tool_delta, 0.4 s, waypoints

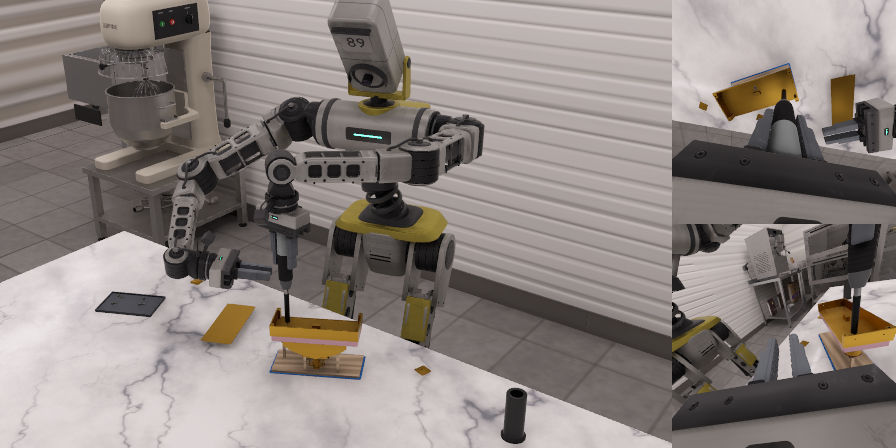R -176 880 1691, 99 10 -11, -11 1 -99, 16. L -121 781 1559, 0 100 -1, -77 1 63, 30. Base. Camera 1031, -1 41 91, 100 2 0

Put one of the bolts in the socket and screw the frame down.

R500500500500499499500 L500500505500500500470 B500500500
